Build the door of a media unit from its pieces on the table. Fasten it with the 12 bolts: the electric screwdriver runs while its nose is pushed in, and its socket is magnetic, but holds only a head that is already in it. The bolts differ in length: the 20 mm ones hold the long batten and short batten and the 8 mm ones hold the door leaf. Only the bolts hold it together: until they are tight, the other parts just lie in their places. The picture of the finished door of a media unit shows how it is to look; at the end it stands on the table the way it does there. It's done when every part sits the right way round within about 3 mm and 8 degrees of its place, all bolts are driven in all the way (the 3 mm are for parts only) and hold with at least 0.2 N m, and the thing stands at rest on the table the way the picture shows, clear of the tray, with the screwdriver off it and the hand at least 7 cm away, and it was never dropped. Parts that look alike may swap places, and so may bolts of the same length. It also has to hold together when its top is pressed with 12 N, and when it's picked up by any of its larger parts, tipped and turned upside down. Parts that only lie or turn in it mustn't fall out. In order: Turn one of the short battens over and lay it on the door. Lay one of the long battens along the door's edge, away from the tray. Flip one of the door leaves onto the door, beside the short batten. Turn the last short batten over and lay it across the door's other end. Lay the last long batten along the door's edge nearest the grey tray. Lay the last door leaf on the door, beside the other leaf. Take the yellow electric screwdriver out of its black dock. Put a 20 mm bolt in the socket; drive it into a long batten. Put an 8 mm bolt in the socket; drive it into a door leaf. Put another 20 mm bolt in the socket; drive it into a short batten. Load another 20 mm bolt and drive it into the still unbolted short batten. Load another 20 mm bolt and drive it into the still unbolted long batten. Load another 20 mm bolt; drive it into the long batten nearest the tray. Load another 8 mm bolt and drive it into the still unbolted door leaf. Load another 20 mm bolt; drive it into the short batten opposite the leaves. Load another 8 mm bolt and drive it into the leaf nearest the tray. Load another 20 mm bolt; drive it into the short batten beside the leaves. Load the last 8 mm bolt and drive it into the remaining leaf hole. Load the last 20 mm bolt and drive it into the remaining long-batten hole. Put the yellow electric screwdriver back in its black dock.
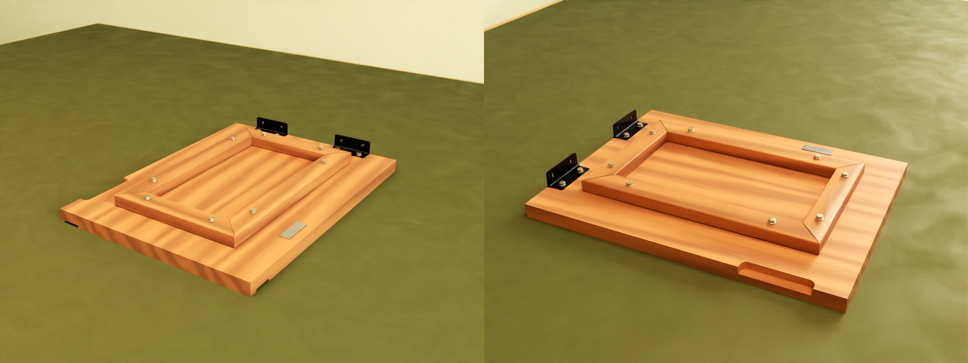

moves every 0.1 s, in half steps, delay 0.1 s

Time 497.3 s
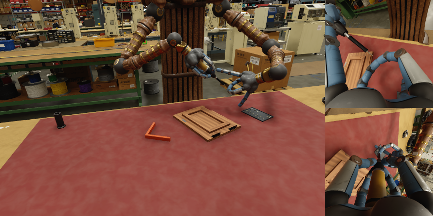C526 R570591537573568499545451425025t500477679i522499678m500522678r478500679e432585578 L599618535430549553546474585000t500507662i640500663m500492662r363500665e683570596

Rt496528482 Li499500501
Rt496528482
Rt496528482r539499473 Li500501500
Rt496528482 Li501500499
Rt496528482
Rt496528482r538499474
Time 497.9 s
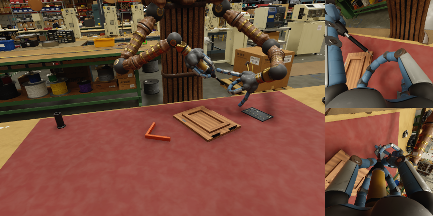C526 R570591537573568499545451425025t500477679i522499678m500522678r478500679e432585578 L599618535430549553546474585000t500507662i639500664m500492662r364500665e683570596

Rt496528482
Rt496528482r539499473
Rt496528482
Rt496528482
Rt496528482
Rt496528482
Rt496528482
Rt496528482
Rt496528482
Rt496528482
Rt496528482
Rt496528482
Rt496528482
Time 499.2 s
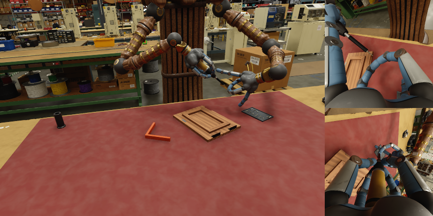C526 R570591537573568499545451425025t500477679i522499678m500522678r478500679e432585578 L599618535430549553546474585000t500507662i638500665m500492662r364500665e683570596

Rt496528482
Rt496528482
Rt496528482
Rt496528482
Rt496528482
Rt496528482
Rt496528482
Rt496528482
Rt496528482
Rt496528482m498467478
Rt496528482
Rt496528482
Rt496529482
Rt496529482
Rt496528482
Rt496528482
Rt496528482
Rt496528482
Rt496528482
Rt496528482
Rt496528482
Rt496528482
Rt496528482
Rt496528482
Rt496528482
Rt496528482
Rt496528482
Rt496528482
Rt496528482
Rt496528482
Rt496528482
Rt496528482
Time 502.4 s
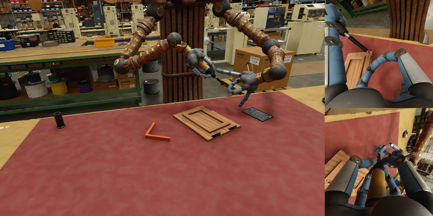C526 R570591537573568499545451425025t500477679i522499678m500522678r478500679e432585578 L599618535430549553546474585000t500507662i638500665m500492662r364500665e683570596

Rt496528482
Rt496528482
Rt496528482
Rt496528482
Rt496528482
Rt496528482
Rt496528482
Rt496528482
Rt496528482
Rt496528482
Rt496528482
Rt496528482
Rt496528482
Rt496528482
Rt496528482
Rt496528482
Rt496528482
Rt496528482
Rt496528482
Rt496528482
Rt496528482m499467478
Rt496528481
Rt496528481r539499472
Rt496528482
Rt496528482
Rt496528482
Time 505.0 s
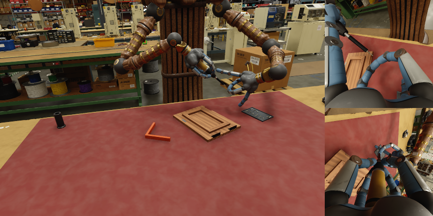C526 R570591537573568499545451425025t500477678i522499678m500522678r478500679e432585578 L599618535430549553546474585000t500507662i638500665m500492662r364500665e683570596

Rt496528482
Rt496528482
Rt496528482
Rt496528482
Rt496528482m498467478
Rt496528482
Rt496528482
Rt496528482
Rt496528482
Rt496528482
Rt496528482
Rt496528482
Rt496528482
Rt496528482
Rt496528482
Rt496528482
Rt496528482
Rt496528482
Rt496528482
Rt496528482
Rt496528482
Rt496528482
Rt496528482
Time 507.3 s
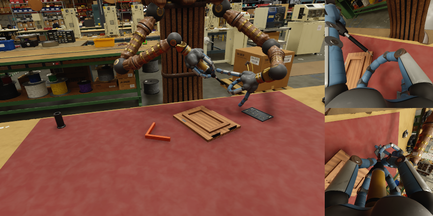C526 R570591537573568499545451425025t500477678i522499678m500522678r478500679e432585578 L599618535430549553546474585000t500507662i638500665m500492662r364500665e683570596

Rt496528482
Rt496528482
Rt496528482
Rt496528482
Rt496528482
Rt496528482
Rt496528482
Rt496528482
Rt496528482
Rt496528482r540499472
Rt496528482
Rt496528482
Rt496528482r539499472
R496496502t496528482 L500498502t500500501i504500496r499500500
R486496504t496528482 L506496501t500502501i505500496m500499500r496500498
R472498505t496528482r540499472 L514494500t500504501i509500493m500496500r494500496
R455498508t496528482e467490524 L524492499498500500500t500506500m500495500r492500494
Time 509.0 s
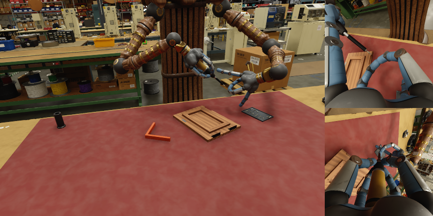C526 R568591537573568498545451425025t500477678i522499678m500522678r478500679e431585579 L600617535430549553546474585000t500508663i639500664m500492662r361500663e683570596

R446498504499498506500t496528482 L532494498494504501500t500504500i505500496m500496501
R447500494498496514500t496528482 L536496494484510502500i503500497
R460506485499494524500t496528482 L533500490472518503500
R481510474498490536500t496528482 L527506487464524504500i501500499e507480491
R500510468497488543500t496528482 L522510485458528505500
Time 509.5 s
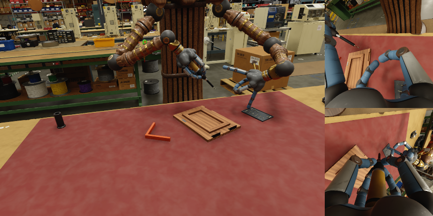C526 R555592535563577500553456428025t500477678i522499678m500522678r478500679e423578579 L609617533434555551554488583005t500512663i646500658m500488663r355500658e686567597

R514510464496488547500t496528482 L518512486458530505500
R520512463496488549500t496528482 L516512486460530503500
R524514463498486549500t496528482 L514510484460530503500
R526520463498486547500t496528482m498467479e602416395 L516510484456536503500e505484493
R526526465498486549500t496528482i467498477 L518514482450544502500
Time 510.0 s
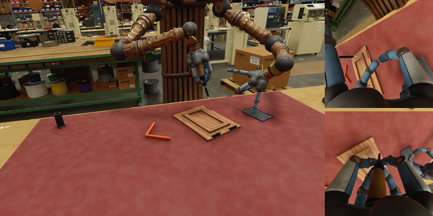C526 R558598525524597504576483437025t500477678i522499678m500522678r478500679e439555546 L614621528445571544576520562005t500512663i646500658m500488663r355500658e687565596

R521528471499490540500t496528482 L518516480448550500500
R513528478499492528500t496528482 L518518480452554500500e505484491
R503524488498496514500t496528482 L515516478453556498500
R498516496t496528481r540498471 L515516476455558495500
R496508502t496529481 L515516478457558493500e507478489
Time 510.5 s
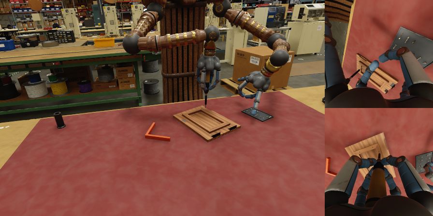C526 R562606518497600504582505443025t500477678i522500678m500522678r478500679e461543531 L620628520465589528593537497005t500512663i646500658m500488663r355500658e690560595

R496500502500500500500t496528482 L516514480461560491500
R498498502t496528482 L520514479464562488500
Rt496528482 L518516480466564486500
Rt496528482 L518518480470564485500e504474485
Rt496528482 L516520482474562483500
